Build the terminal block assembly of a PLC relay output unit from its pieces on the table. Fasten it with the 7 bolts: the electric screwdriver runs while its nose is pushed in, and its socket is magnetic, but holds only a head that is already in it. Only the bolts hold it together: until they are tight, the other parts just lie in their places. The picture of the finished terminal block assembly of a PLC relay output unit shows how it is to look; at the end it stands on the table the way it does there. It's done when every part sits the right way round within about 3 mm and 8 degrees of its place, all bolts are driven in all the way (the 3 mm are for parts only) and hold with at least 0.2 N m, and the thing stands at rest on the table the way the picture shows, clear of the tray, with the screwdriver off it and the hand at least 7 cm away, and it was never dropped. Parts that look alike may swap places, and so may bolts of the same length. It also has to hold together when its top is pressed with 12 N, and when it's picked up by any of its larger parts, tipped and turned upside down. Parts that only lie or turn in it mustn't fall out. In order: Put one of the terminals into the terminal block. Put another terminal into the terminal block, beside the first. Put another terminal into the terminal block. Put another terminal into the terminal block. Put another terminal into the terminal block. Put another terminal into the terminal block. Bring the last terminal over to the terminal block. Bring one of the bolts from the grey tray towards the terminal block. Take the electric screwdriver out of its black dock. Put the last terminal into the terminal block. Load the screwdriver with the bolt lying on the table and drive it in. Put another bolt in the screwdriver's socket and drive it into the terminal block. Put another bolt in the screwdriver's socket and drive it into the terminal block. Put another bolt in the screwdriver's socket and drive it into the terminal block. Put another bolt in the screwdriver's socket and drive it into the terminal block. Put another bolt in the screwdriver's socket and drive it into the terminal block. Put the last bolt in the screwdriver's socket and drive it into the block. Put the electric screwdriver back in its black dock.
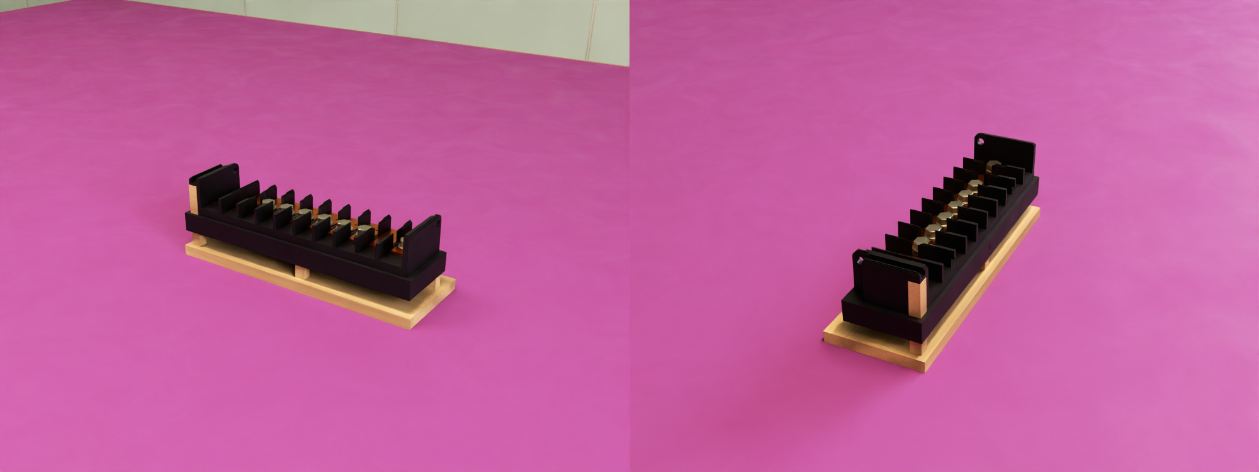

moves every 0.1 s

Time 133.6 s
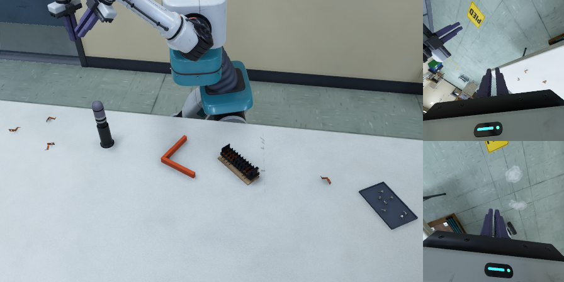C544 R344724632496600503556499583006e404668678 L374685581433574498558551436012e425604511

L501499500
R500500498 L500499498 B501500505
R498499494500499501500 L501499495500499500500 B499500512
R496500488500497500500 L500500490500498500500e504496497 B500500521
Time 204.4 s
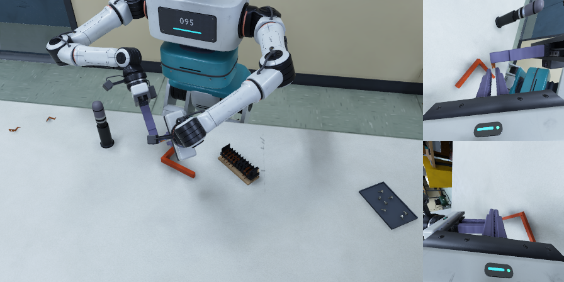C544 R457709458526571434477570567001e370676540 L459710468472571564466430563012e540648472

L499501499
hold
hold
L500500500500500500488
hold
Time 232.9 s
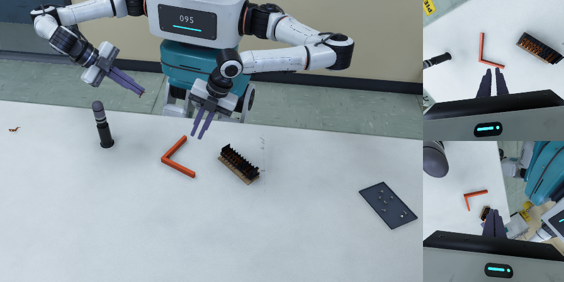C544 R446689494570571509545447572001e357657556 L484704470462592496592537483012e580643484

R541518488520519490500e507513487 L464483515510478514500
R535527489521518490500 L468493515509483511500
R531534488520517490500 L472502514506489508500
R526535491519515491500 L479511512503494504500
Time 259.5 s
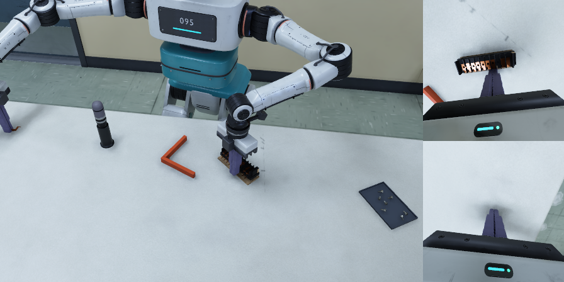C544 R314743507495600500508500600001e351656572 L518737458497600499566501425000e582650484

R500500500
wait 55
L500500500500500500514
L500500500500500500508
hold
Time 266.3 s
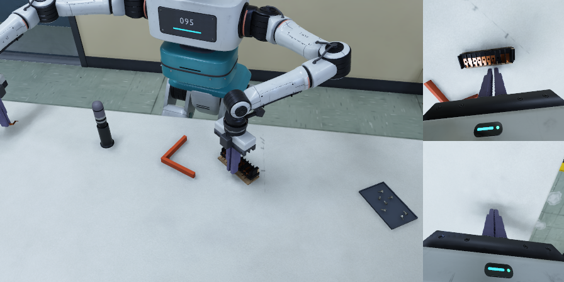C544 R314734507495600500508500600001e351654573 L515732457497600499569501427006e581649484

R503460498499499500500 L487480499504487504506
R508455496497498500500 L486483501506479505500
R513454495496497500500 L484487502507473506500
R517453494495496500500 L483491502509469506500e497498499
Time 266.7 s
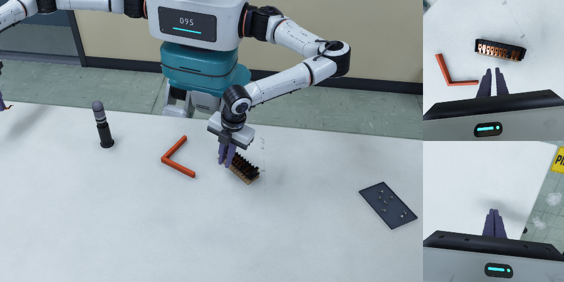C544 R319714505494600495504506600001e351648578 L508725459488599506589514456012e580648483

R520453493494495500500 L482493503512467505500
R522457492493495500500e500488512 L482492504513466505500
R525461490493495500500 L482492504514467504500
R529467489493494500500 L483492504515468503500
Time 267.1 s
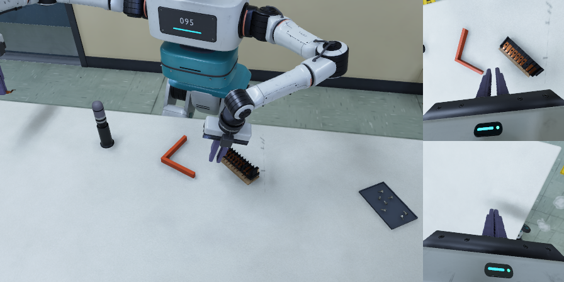C544 R330695501494598483496516599001e351644583 L499721462475595517597523509012e578647482

R532474487493494501500 L483493504516468502500
R538483486493495501500 L484492504517468502500
R543491485493495501500 L484492504518469501500
R546497484493495501500 L483491504520470499500e496499498
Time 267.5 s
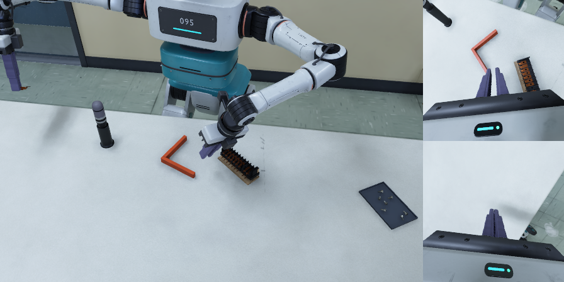C544 R345688495493596473488526596001e350643587 L491717463464590526583518553012e577649482

R548499483492495501500 L482491504521471499500
R549499484492494501500 L482491504521471498500
R549498484493494501500 L483491504522472497500
R551498483493495501500e502493491 L483491504524473496500
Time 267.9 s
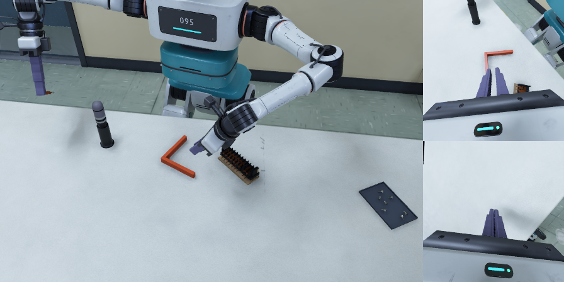C544 R369687487493592461479537590001e350643586 L480711464452579537546487588012e575650480

R552499482493495501500 L483492504525474495500
R551499483492495502500 L482491504525475495500e493500496
R550500484492495502500e503493482 L482491504524477495500
R550499483493494502500 L482495505521481495500
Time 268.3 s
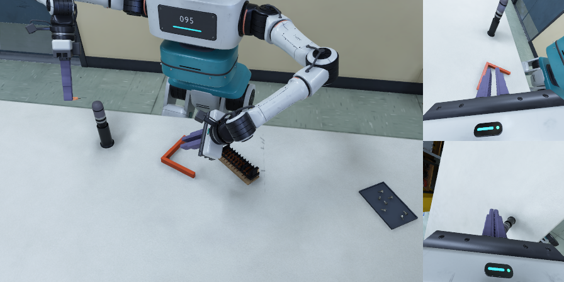C544 R392687480493586450471546584001e352639579 L471708464443568546511451586012e572650479

R549499481493495502500 L482499505517486496500e490502496
R549497482492495502500e510488471 L482500505511491498500
R548498485492495503500 L483503505506495499500
R547499484493495503500 L488504504
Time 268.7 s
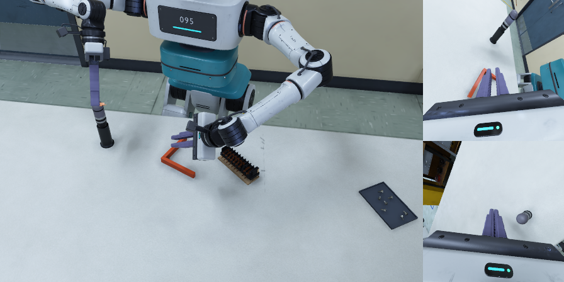C544 R414685472493580440462554576001e356634565 L464708466439563549499438578012e567651477

R546502483493495503500 L492504503
R546502485492496503500e521490466 L496502501
R546503486492496503500
R544509487492495504500
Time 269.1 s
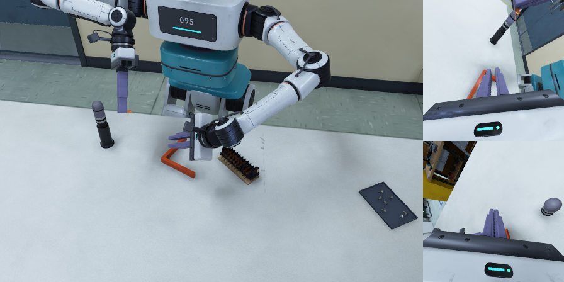C544 R432686465494573432456559568001e366630549 L462709466439563549499438578012e566652476

R540518488493495504500
R535528490493496503500 L499500500
R531533491492496503500e525514469
R527532493493496504500
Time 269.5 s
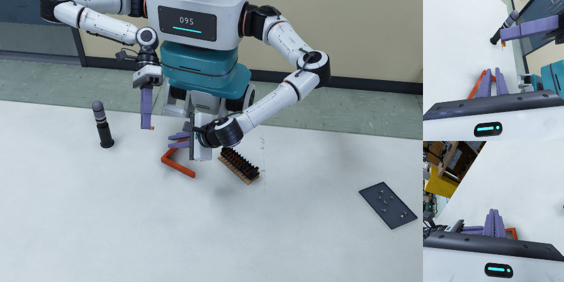C544 R449697461494565424448563558001e377634534 L462709466439563549499438578012e566652476

R522527494494497503500
R515520495496498502500
R509513496497499501500
R504506498
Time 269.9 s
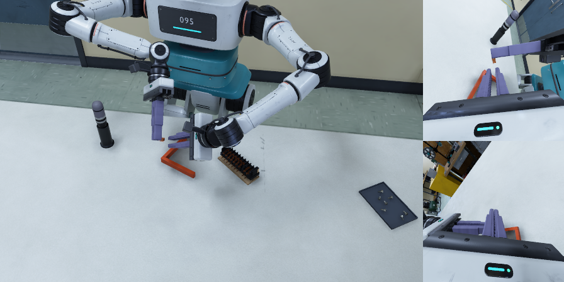C544 R456707458494559419444565552001e385640526 L462709466439563549499438578012e566652476

hold
hold
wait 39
L500500500500500499500
L498500501
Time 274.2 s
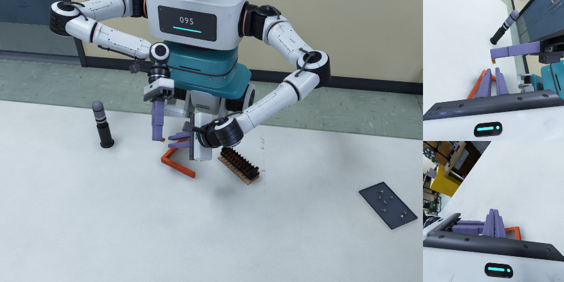C544 R456706458494559419444565552001e385640526 L462709466439563549499438578012e566651476

L496500502
L495501503
L494502503501499500500
L494502502
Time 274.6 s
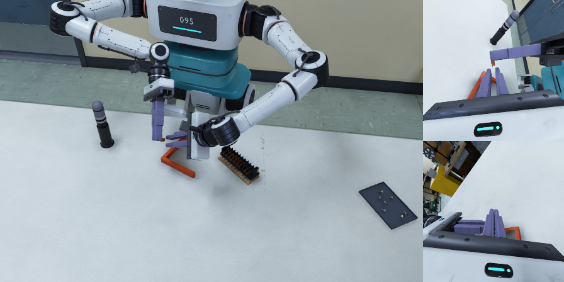C544 R456706458494559419444565552001e385640526 L460709467439563549498438578012e564652476

L495502502
L496503502500500499500
L497503502
L498502501
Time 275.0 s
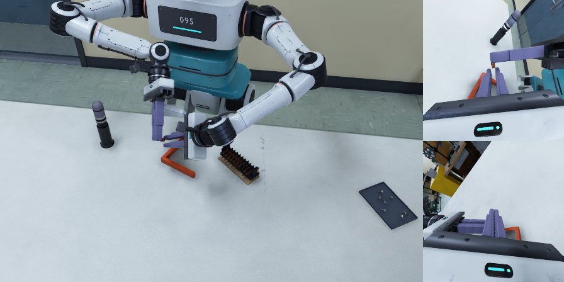C544 R456706458494559419444565552001e385640526 L458710468440563549497437578012e563652475

hold
hold
L500500500500500500488
hold
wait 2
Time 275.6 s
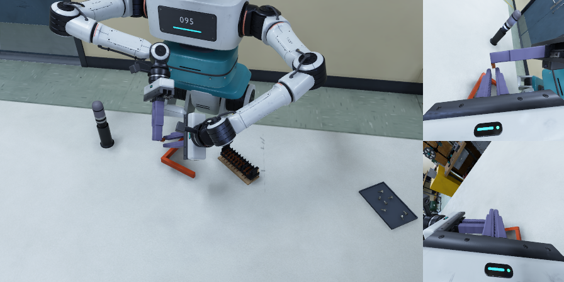C544 R456706458494559419444565552001e385640526 L458711468440563549497437578003e563652475

hold
hold
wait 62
R500500500500500500514
R500500500500500500511
